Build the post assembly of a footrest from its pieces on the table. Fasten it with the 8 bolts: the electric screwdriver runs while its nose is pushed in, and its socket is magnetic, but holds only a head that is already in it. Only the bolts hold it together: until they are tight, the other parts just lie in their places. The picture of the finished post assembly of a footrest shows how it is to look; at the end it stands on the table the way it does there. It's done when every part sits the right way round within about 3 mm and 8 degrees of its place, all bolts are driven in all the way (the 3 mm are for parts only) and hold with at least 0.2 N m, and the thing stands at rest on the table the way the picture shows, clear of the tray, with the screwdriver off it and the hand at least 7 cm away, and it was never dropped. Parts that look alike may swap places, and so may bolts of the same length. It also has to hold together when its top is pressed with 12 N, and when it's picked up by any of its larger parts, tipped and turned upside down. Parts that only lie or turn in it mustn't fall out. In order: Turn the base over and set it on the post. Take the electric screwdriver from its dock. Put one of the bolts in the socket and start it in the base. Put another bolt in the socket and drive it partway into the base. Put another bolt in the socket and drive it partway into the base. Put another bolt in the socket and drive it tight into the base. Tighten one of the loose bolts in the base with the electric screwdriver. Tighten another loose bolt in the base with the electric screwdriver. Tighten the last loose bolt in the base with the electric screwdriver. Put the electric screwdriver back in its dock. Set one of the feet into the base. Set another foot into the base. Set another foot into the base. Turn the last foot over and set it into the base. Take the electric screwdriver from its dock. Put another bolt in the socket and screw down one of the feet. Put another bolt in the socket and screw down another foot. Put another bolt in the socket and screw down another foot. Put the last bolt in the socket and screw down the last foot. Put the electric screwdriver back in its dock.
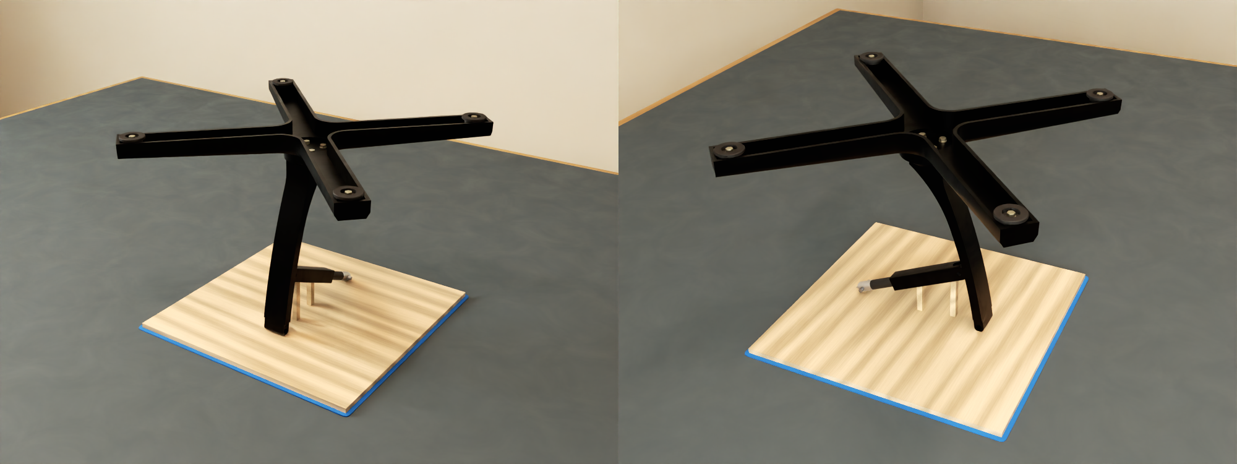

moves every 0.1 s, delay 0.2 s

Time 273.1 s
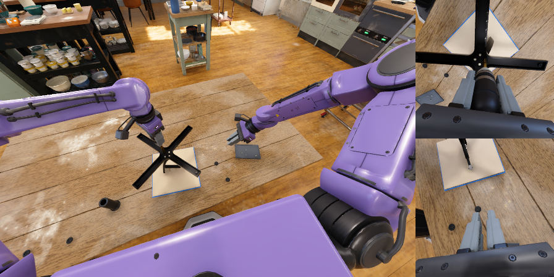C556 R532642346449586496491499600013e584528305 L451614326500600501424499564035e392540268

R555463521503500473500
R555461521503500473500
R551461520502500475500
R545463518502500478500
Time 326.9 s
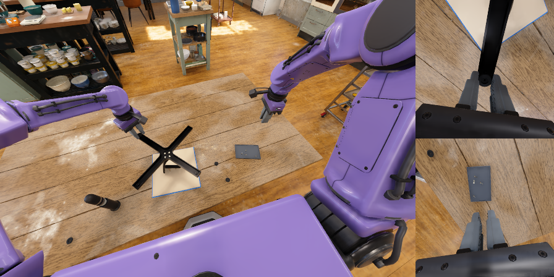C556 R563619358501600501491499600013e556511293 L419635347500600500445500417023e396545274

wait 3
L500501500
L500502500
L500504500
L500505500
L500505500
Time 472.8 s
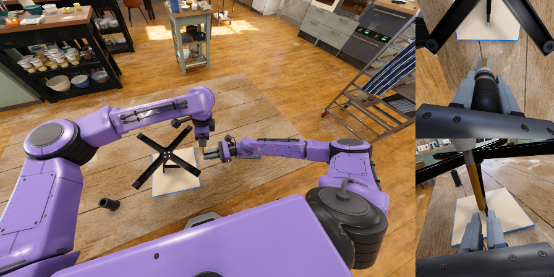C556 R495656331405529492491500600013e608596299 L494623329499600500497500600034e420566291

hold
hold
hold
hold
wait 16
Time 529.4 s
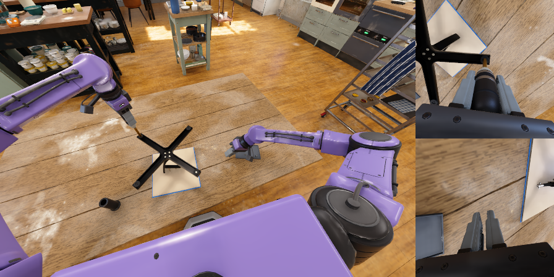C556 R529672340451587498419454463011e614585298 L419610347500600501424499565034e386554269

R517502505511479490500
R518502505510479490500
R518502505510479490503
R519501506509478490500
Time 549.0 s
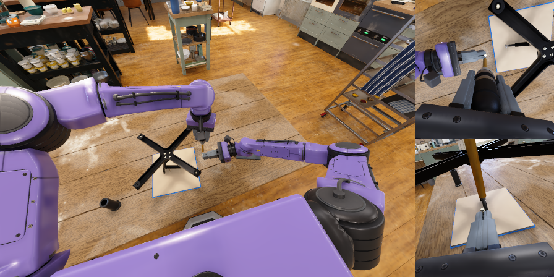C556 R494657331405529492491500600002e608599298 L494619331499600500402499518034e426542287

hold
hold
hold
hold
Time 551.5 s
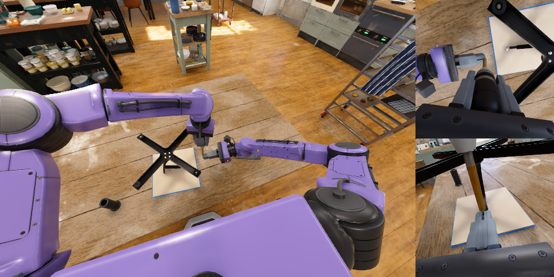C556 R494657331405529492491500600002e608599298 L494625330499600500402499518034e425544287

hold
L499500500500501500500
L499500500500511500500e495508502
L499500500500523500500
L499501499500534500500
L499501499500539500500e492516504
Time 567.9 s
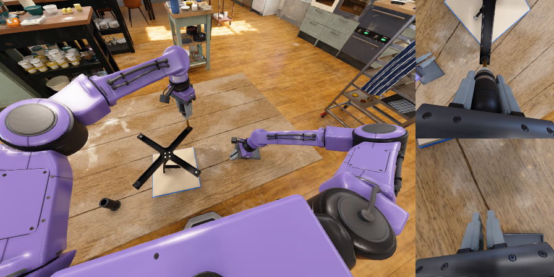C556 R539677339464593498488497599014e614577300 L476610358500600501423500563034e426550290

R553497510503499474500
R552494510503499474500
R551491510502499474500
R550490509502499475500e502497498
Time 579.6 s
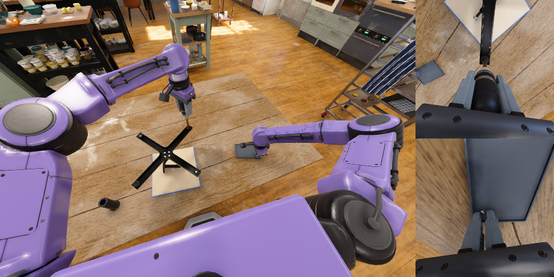C556 R575684346526597504485500599010e610575305 L476609359500600501423499564034e426550290

hold
hold
hold
hold
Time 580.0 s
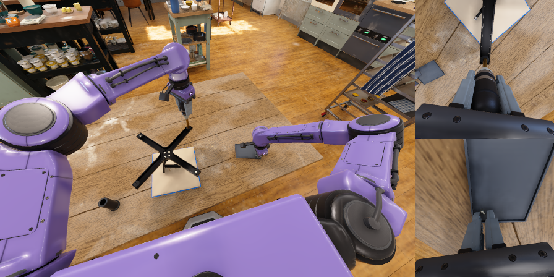C556 R575684346526597504485500599010e610575304 L476608358500600500423500564034e427550290

hold
hold
hold
hold
hold
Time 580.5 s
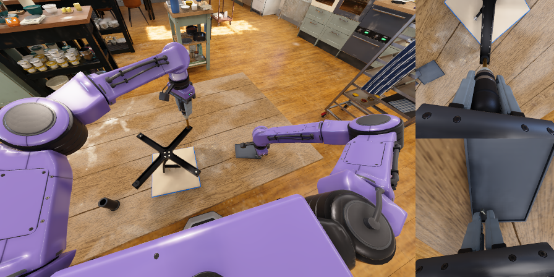C556 R575684346526597504485500599010e610575304 L476608358500600501423500564034e427550290

R499501500
R499501501500500500490
hold
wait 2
R500501500
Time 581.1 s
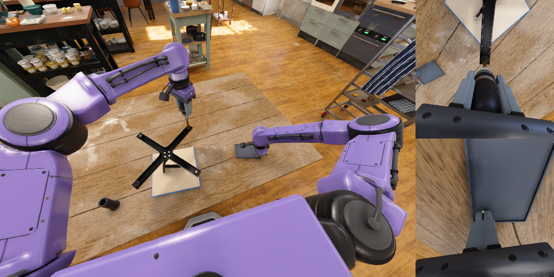C556 R575684346526597504485500599001e610575304 L476608358500600501423500564034e427550290

hold
hold
hold
hold
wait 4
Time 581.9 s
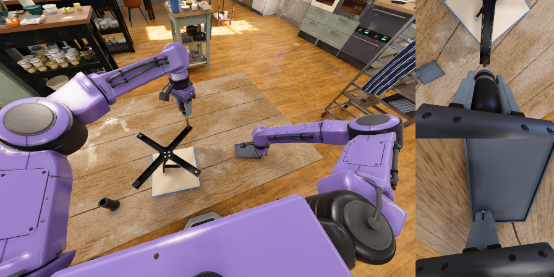C556 R575684346526597504485500599002e610575304 L476608358500600501423500564034e427550290

hold
R500498500
R499487500
R493478499500500503500
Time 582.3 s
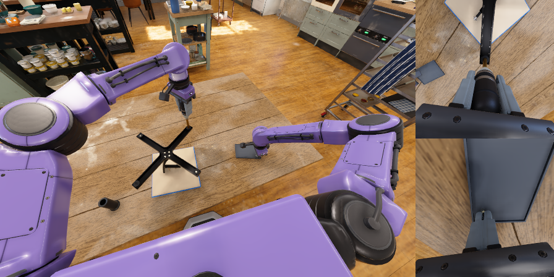C556 R575684346526597504485500599002e610575304 L476608358500600501423500564034e427550290

R477475496499500509500
R462481492498500516500
R451491491497501521500
R446499491497501523500
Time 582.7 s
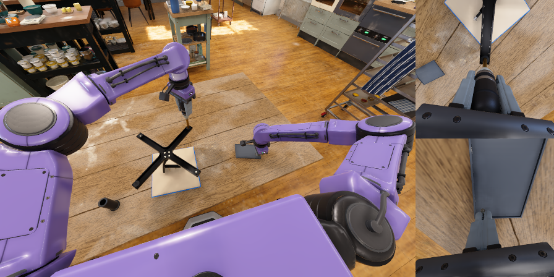C556 R569677345518598504485499599002e612573301 L476608359500600501423500564034e427550290

R442503491497501525500e498506502
R440502491497501525500 L500501500
R440499491498501525500 L500497500
R441496490498501525500 L501492498500499500500
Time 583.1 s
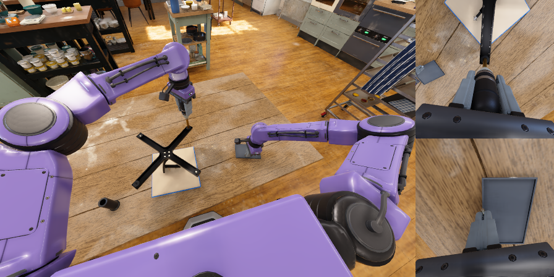C556 R552677342493600500486499599002e612573302 L476608358500600501423500564034e427550290

R443494490497501526500 L504484494500497500500
R445491489497501526500e498510501 L509478487500493500500
R446488489497501526500 L516482476500488500500
R447485489497501525500 L522490467500483500500
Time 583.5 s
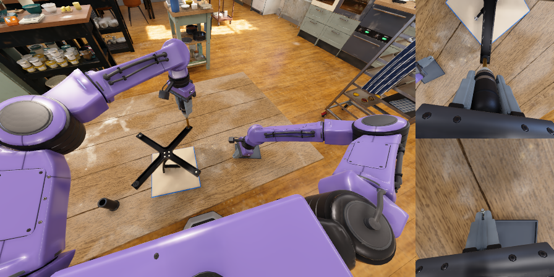C556 R534675338466594497488498599002e611575303 L477604357500600501422500562034e427547288

R448482490497501525500 L524497462500480500500e494479490
R448480491497501525500 L525500460500478500500
R450477491497501526500 L526500459500477500500
R452474491497501526500 L527503459500478500500
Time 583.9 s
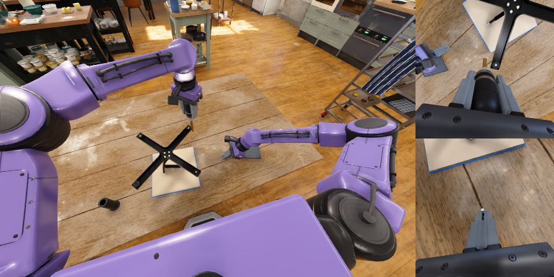C556 R515670335439579494489499599002e609579304 L485603344500600501409499542034e425540285

R456471491497501525500e501523494 L525513462500479500500e504487493
R459470491497501524500 L521525468499483500500
R465473492497501522500 L513534479499488499500
R471477494498501519500 L506536489
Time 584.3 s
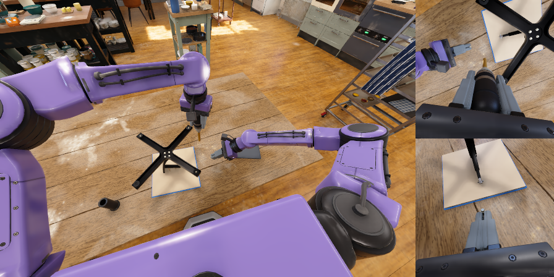C556 R502662333422563493490499599002e609585303 L492606334499600501403499523034e427535283

R480482496498501514500 L501530495
R487487498499501510500 L500520498
R493493498 L500511498
L500504499
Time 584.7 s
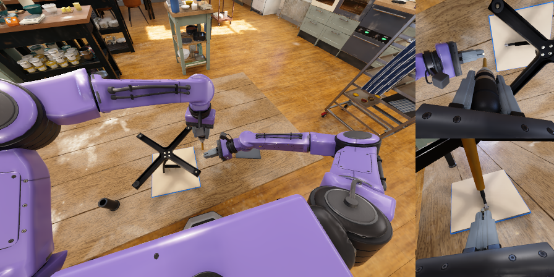C556 R495655331412547492491500600002e609590301 L494617331500600500402500517034e427537284

hold
hold
hold
hold
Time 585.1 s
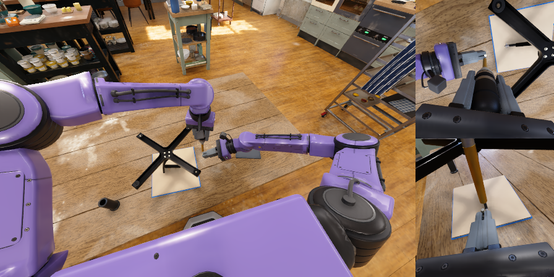C556 R494655331412546492491500600002e609591301 L494618331500600501402500518034e427538285

hold
hold
R500499500
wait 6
L499502498
L499507497
L498510496
L498511496
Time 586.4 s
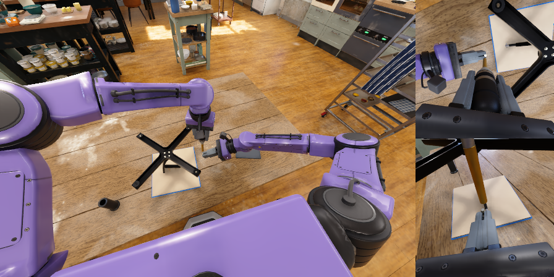C556 R494655331412546492491500600002e609591301 L494618331500600501402500518034e427538285

L499509497e498505503
L500507499
L500505500
L499504500
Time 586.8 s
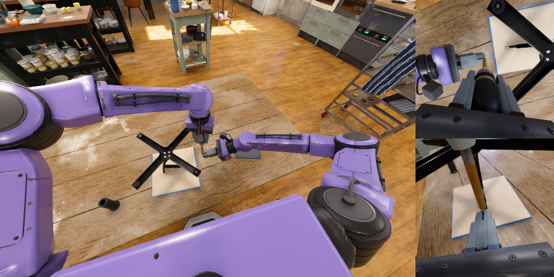C556 R494655331412546492491500600002e609591301 L493622330500600501402500518034e427539286

L499503500
hold
hold
R500498500500500501500
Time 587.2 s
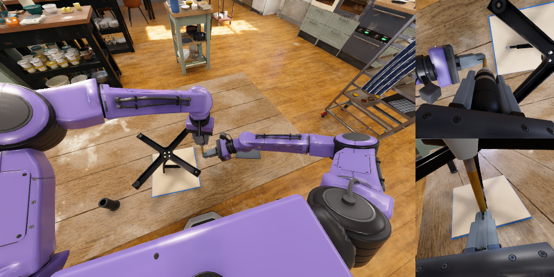C556 R494655331412546492491500600002e609591301 L493624330500600500402500518034e427540286

hold
hold
hold
hold
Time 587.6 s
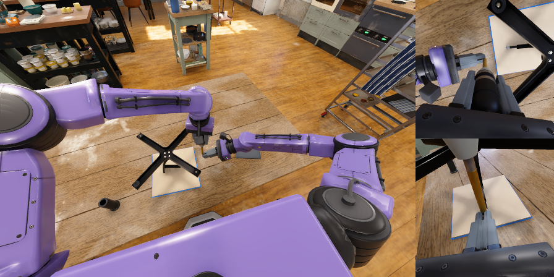C556 R494655331412546492491500600002e609591301 L493624330500600501402500518034e427540286

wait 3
L500500499
L500500498500507501500
L500501498500519501500
L500501498500530501500e493513504
L500501499500537500500
L500500500500540500500
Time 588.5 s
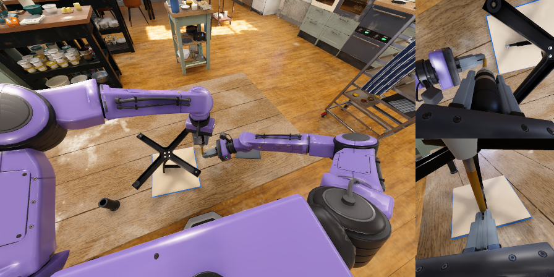C556 R494655331411546493491500600001e609591301 L493624330500600501406500533034e426542286

L500500500500541500500
L500500500500540500500e492517505
L500499499500540500500
R500500499 L500499499500540500500
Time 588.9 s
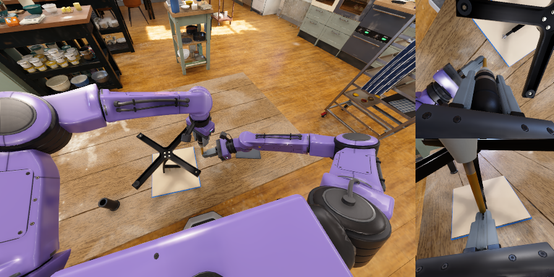C556 R494655331411546493491500600000e609591301 L493624330500600501429499571034e423546288

L500499499500541500500e494516504
L500499499500541500500
L501499499500541500500
L501500499499533500500e496515503
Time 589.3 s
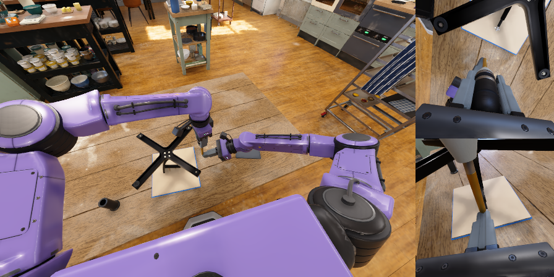C556 R494655331411546492491500600000e609591301 L493624329500600501467499595034e421552289

L501500499500521500500
L500499500500510499500
hold
L500499499
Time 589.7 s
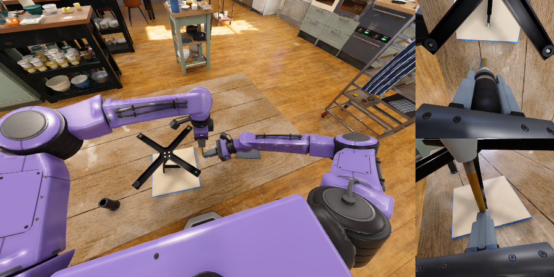C556 R494655331411546492491500600000e609591301 L493624329500600501496499600034e420555290

hold
L501499499500500500500
L500500500
L500499500
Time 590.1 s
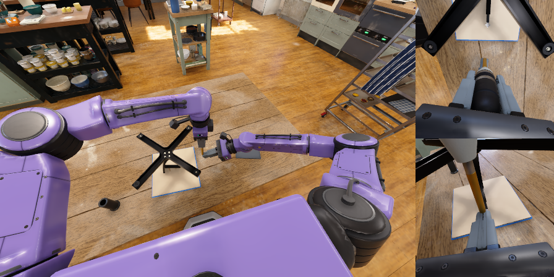C556 R494655331411546492491500600000e609591301 L493624329501600501497499600034e420556290

hold
L500499499500498500500
L500499499500487500500
L500500499500475500500
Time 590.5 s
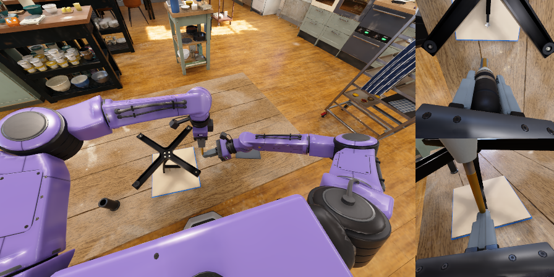C556 R494655331411546492491500600000e609591301 L493624329501600501496499600034e420556290

L500500499500466500500e504488497
L500500499499462499500
L500499500499460499500
L500499500500459500500e506485497
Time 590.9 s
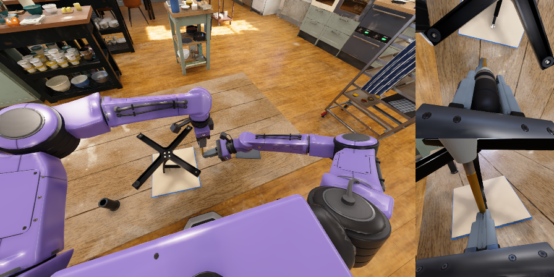C556 R494655331411546492491500600001e609591301 L493624329500600501466499594034e421551289

L500499499500459500500
L500500499500460500500
L500500499500460500500
L500499499500460499500e508486496
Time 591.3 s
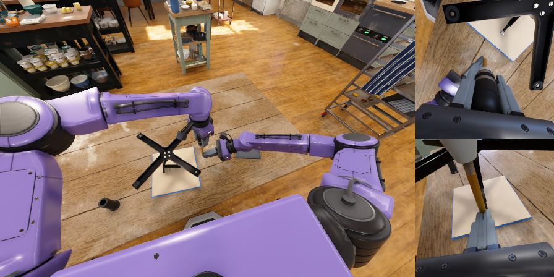C556 R494655331411546492491500600000e609591301 L493624329500600501428499569034e423547288

L500499499500459499500
L500499499499461499500
L500499499499472500500
hold
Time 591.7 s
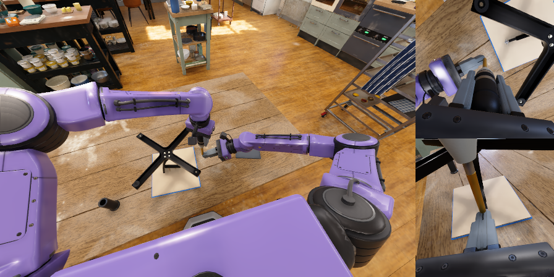C556 R494655331411546492491500600000e609591301 L493624330500600501405500531034e426541286

hold
hold
hold
L500500499
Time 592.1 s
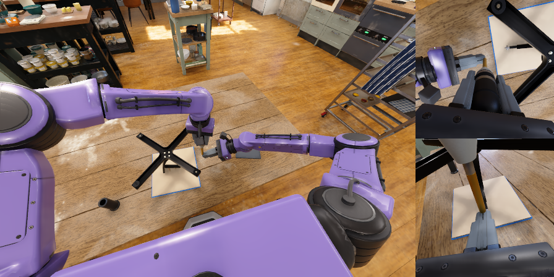C556 R494655331411546492491500600001e609591301 L493624330500600501402499518034e427540286

hold
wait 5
R500500500500500500514
R500500500500500500511
hold
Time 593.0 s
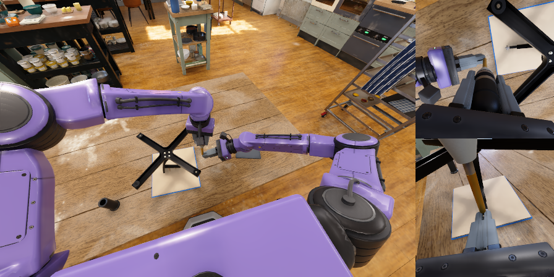C556 R494655331411546492491500600016e609591301 L493624329500600501402500518034e427540286

hold
hold
hold
L500499500
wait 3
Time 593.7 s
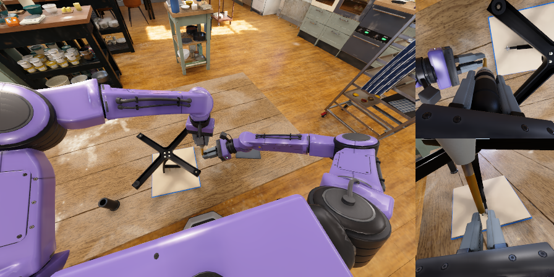C556 R494655331411546492491500600013e609591301 L493624329500600500402500518034e427540286

hold
hold
hold
hold
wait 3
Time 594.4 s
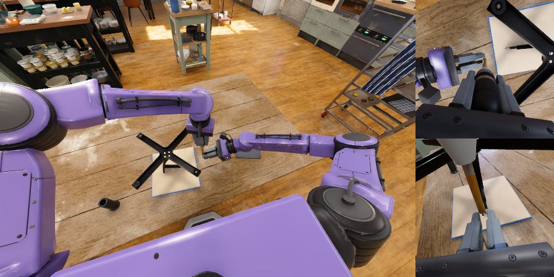C556 R494655331411546492491500600013e609591301 L493624329500600500402500518034e427540286

hold
hold
hold
hold
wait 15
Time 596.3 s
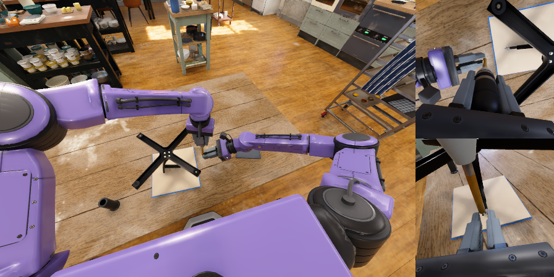C556 R494655331411546492491500600013e609591301 L493624329500600500402500518034e427540286

hold
hold
hold
hold
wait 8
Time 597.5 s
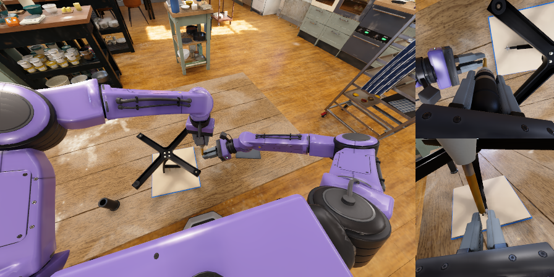C556 R494655331411546492491500600013e609591301 L493624329500600500402500518034e427540286

hold
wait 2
L500494500
L500487500
L501471500e497490494
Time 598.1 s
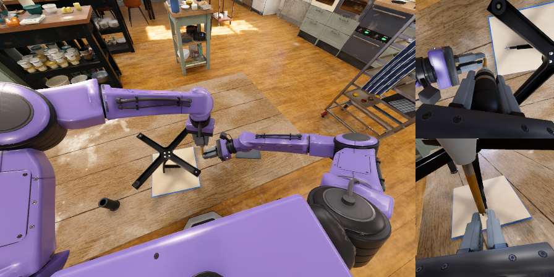C556 R494655331411546492491500600013e609591301 L493624329500600500402500518034e427540286

L501455500
L499442499
L495437496500501500500e493475483
L481448488500504500500
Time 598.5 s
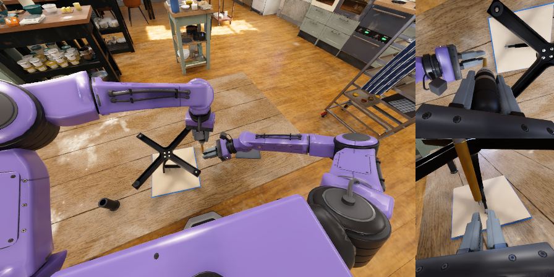C556 R494655331411546492491500600013e609591301 L493610330500600501402500518034e427535283

L466465478500508500500
L452482469500511500500e449491474
L445491463500513500500
L443496461500514501500
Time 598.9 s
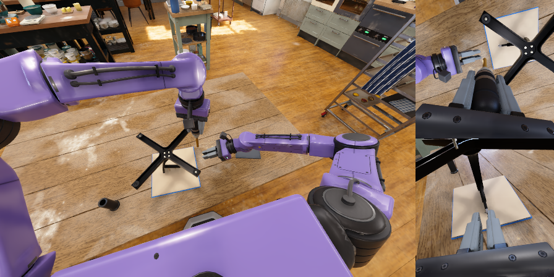C556 R494655331411546492491500600013e609591301 L485599324500600501403500525034e417529276

L443498460499514501500e442505464
L443499460499514501500
L443499459499514500500
L442498460499514500500e447518452
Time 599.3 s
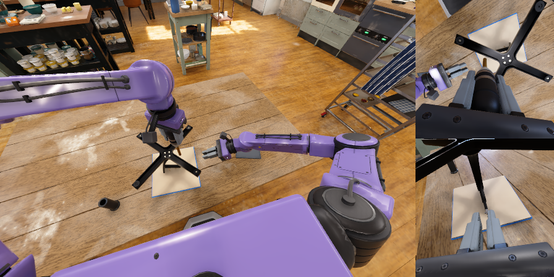C556 R494655331411546492491500600013e609591301 L467598312500600502408499539034e398530265

L443498460499514501500
L443499461499514501500
L444501462499513501500
L448502466499512501500e465534446
